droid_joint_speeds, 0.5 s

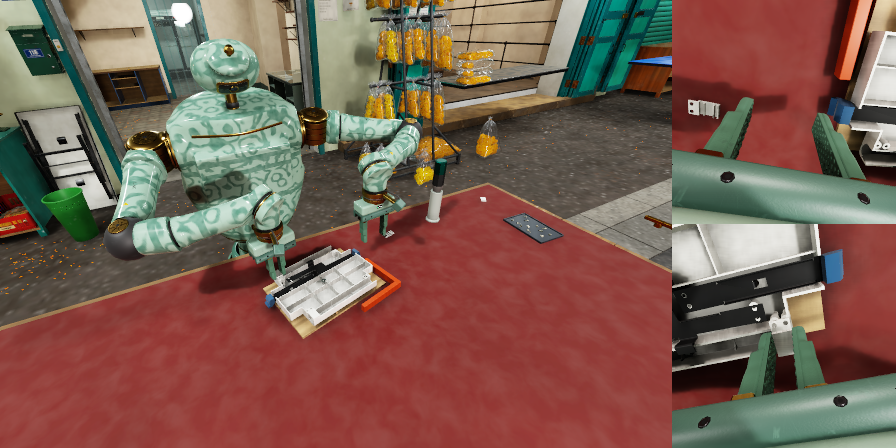R joints 89 15 -83 105 116 -120 -66, 449 -10 51, 0 0 -100, 25 -97 0, 17. L joints 89 68 -81 126 116 -107 -82, 430 293 62, 1 -1 -100, 12 -99 1, 58. Torso joints 199. Base. Camera 1075 -87 598, -77 31 -55, 40 91 -5

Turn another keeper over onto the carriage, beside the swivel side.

[-0.02, 0.00, 0.00, -0.02, -0.03, 0.01, -0.02, 1.00, 0.00, 0.00, 0.00, 0.00, 0.00, 0.00, 0.00, 0.48, 0.000, 0.000, 0.000, 0.000]
